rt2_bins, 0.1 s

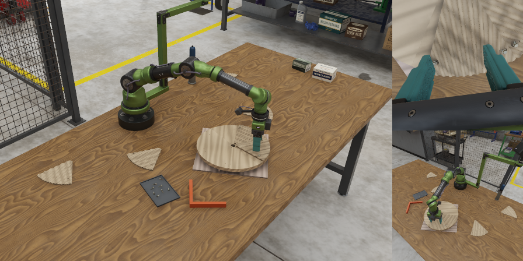R 577 145 78, 2 2 -100, -45 89 1, 68. Camera 1272 -1065 1079, -53 63 -57, 76 65 2

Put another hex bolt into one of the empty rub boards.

0 122 111 129 127 128 127 178
